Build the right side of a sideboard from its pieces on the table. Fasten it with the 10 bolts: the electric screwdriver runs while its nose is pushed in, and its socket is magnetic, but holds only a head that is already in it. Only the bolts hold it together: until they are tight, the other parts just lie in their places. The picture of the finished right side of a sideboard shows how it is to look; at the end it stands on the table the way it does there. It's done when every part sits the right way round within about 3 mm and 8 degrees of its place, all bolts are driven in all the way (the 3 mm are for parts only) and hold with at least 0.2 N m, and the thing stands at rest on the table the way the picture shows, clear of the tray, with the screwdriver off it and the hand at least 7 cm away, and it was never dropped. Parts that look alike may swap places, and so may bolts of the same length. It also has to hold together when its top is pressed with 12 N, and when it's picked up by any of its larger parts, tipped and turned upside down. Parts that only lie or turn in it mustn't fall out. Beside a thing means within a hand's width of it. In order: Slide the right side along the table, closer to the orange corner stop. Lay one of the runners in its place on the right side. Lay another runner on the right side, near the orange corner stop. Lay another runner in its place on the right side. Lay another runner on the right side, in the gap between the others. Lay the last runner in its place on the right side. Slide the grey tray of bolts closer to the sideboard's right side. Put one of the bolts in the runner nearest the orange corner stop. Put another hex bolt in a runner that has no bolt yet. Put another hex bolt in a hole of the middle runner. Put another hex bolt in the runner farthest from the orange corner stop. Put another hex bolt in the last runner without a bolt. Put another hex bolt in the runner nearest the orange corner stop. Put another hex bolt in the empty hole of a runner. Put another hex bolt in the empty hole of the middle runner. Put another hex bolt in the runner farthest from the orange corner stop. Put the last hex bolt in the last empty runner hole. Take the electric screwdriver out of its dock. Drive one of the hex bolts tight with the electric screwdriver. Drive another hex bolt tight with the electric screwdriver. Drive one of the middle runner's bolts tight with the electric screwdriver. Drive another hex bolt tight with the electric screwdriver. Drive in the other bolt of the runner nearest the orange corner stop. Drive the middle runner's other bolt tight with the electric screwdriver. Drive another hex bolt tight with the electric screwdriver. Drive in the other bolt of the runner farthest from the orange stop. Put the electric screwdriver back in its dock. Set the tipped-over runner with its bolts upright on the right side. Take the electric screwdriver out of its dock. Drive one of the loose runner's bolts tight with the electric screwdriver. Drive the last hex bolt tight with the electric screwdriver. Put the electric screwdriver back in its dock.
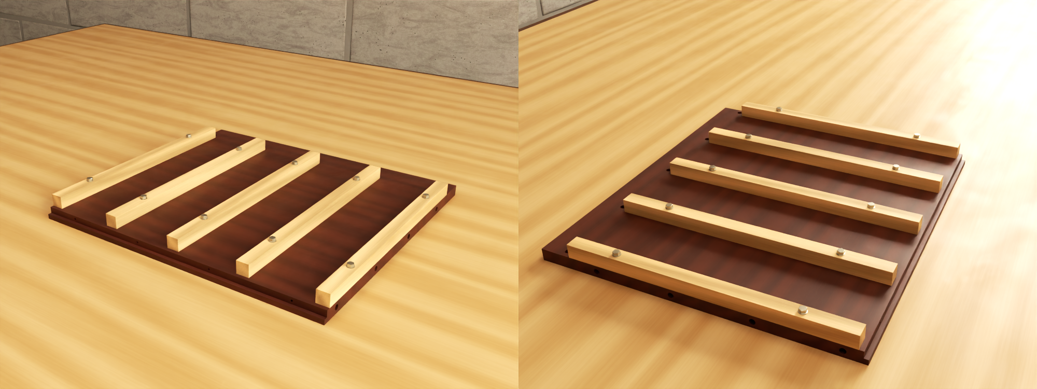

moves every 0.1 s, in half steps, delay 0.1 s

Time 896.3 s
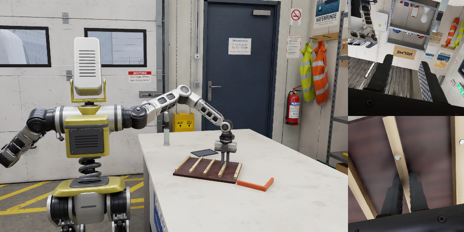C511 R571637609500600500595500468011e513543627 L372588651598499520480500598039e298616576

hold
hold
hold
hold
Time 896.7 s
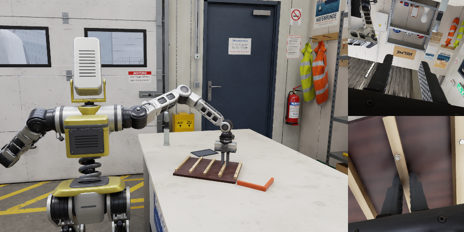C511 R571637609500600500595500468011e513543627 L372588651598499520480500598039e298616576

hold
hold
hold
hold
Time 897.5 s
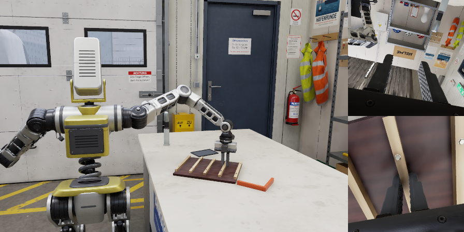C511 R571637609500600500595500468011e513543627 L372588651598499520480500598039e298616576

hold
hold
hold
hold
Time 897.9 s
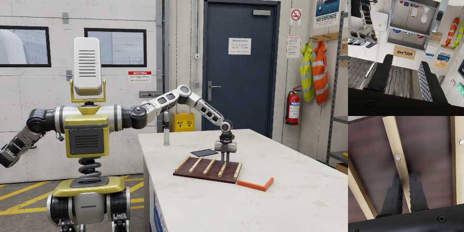C511 R571637609500600500595500468011e513543627 L372588651598499520480500598039e298616576

hold
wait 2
R500504497498500499523
hold
R501504498
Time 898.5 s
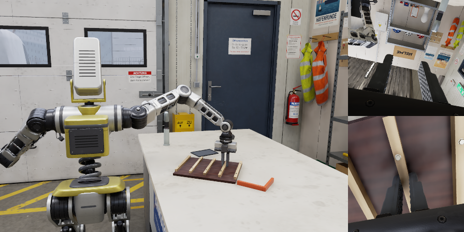C511 R571637609500600500595500468017e513543627 L372588651598499520480500598039e298616576

hold
R500498500
R500490500
R502476501
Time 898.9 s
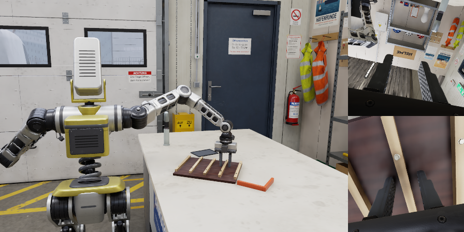C511 R571638609500600500595500468034e513543627 L372588651598499520480500598039e298616576

R502458504
R501444506500500500503
R502440507
R504444508499500502506
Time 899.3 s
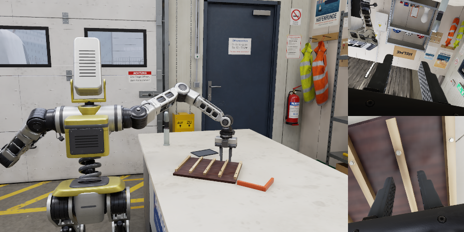C511 R571629610501600500595499468038e510539628 L372588651598499520480500598039e298616576

R502458507
R502474504
R502488501
R500498500
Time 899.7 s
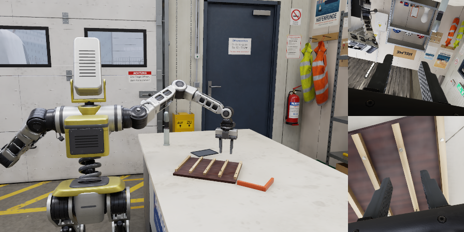C511 R571619611500600499595500468044e507536629 L372588651598499520480500598039e298616576

hold
hold
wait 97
B502500500
B511500501
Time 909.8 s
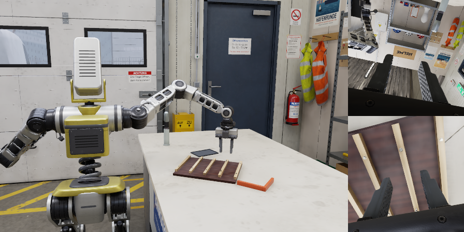C511 R571619611500600499595500468044e507536629 L372588651598499520480500598039e298616576

R500500503 B526500501
R498500506 L497502503 B541500502
R498500506 B551500503
R499500504 L497502500 B553500503
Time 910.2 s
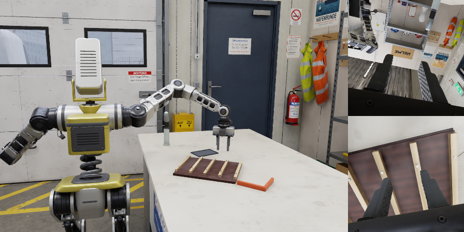C511 R568619625500600500595500468044e505536639 L369588664598499521479500598039e296616585

B549500502
B540500502
R500500497 L501498498 B527500501
R501500496
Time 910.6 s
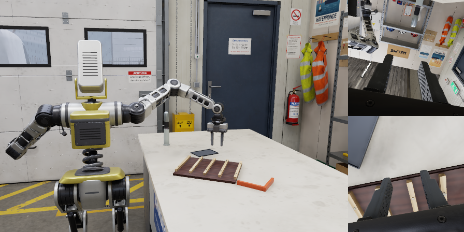C511 R563619647500600499595500469044e499536662 L363588684598499522478500598039e291616606

R501500493 L503498497
R502500491 L504498498
R501500498
hold
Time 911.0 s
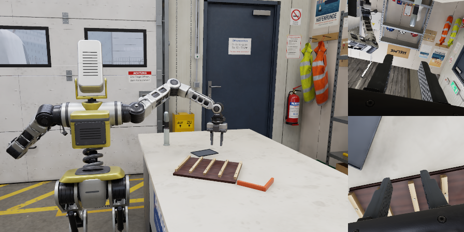C511 R564619646500600499595500469044e499536664 L364588684598499521479500598039e291616608

hold
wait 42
R499498502
R493490505500496500500
R486478511500492500500
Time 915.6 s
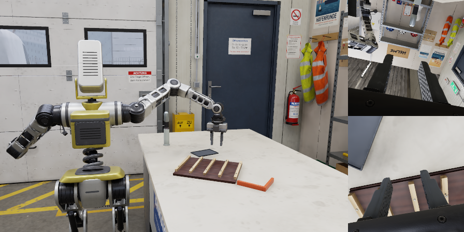C511 R563619647500600499595500469044e499536664 L364588684598499522478500598039e291616608

R475462521500488500500
R469448529500482500500
R461438535500478500500
R456432542500476500506
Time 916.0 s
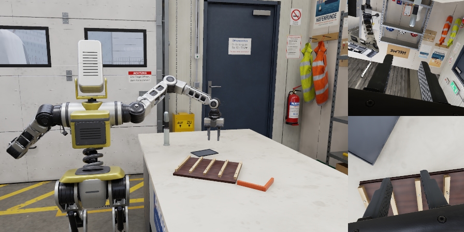C511 R559611651500600499598500478044e492531666 L364588684598499522478500598039e291616608

R455430543500474500500
R455432543499474502500
R451434545499474502500
R449436547500474500504
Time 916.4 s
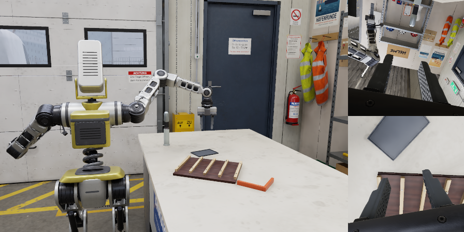C511 R549596661501600499600499498050e479522669 L364588684598499522478500598039e291616608

R449436547502472501500
R448438548500472503500
R445444548499470502500
R443448551500468500504
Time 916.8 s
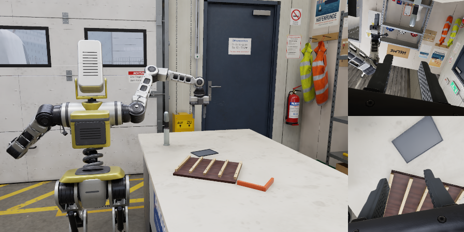C511 R537581671500600500598500519054e466516669 L364588684598499522478500598039e291616608

R442452556500468500500
R441456557500468500500
R438464558500466500500
R436472556502466501505
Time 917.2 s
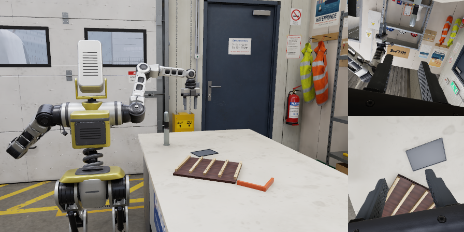C511 R524571684501600499590499543058e453513668 L364588684598499522478500598039e291616608

R435478558500466503500
R435486558499464502500
R436496559500464500500
R435502561502466501505
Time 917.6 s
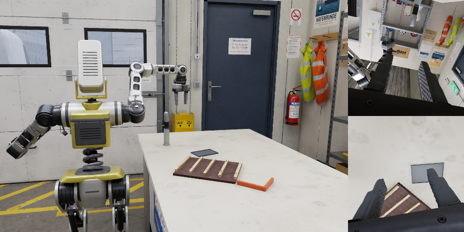C511 R510565696501600499575500566063e444513667 L364588684598499522478500598039e291616608

R435510561502466501500
R435516558500464500500
R435520558500464500500
R438522558500466500505
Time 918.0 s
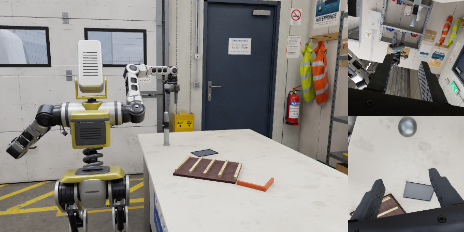C511 R495567710501600500555500584068e437515668 L364588684598499522478500598039e291616608

R446522551500470500500
R456520542502476501500
R469514529502484501500
R481508518500490500500
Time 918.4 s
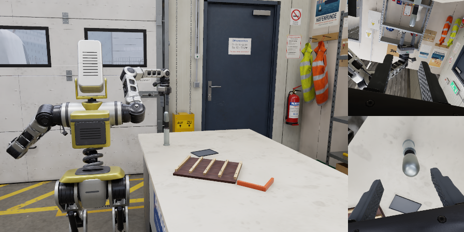C511 R484572720501600499536500593073e432519670 L364588684598499522478500598039e291616608

R491504508
hold
R501500498502500501500
hold
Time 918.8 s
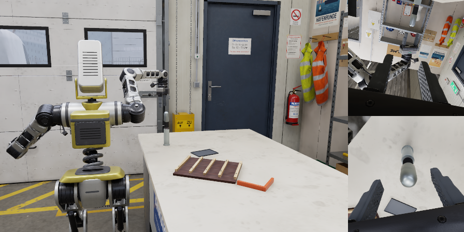C511 R480573724501600499530500595073e432520670 L364588684598499522478500598039e291616608

R500500500
hold
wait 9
R504506498
R508512496
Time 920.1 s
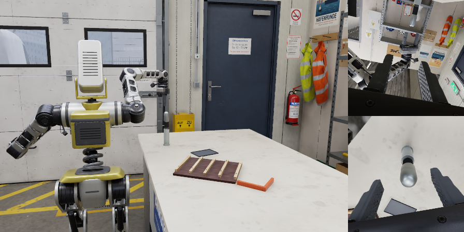C511 R480573724500600500530500595073e432520670 L364588684598499522478500598039e291616608

R515524494
R521536494500500500494
R521546494
R519552492500500500494
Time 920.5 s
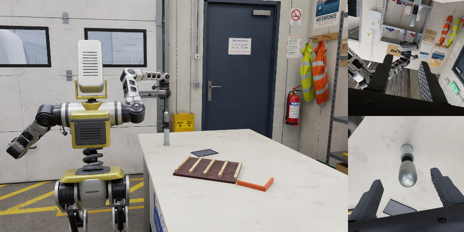C511 R484579722500600500530500595068e433521671 L364588684598499522478500598039e291616608

R514556496
R507554498500500500494
R503548500
R500542500
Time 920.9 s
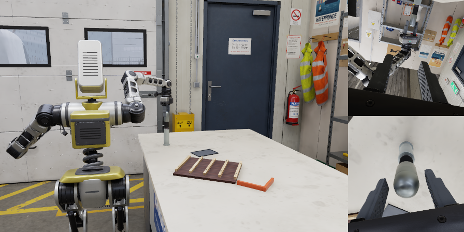C511 R487591721500600500530500595056e433524674 L364588684598499522478500598039e291616608

R500530500
R500518500
R500508500
R500504500
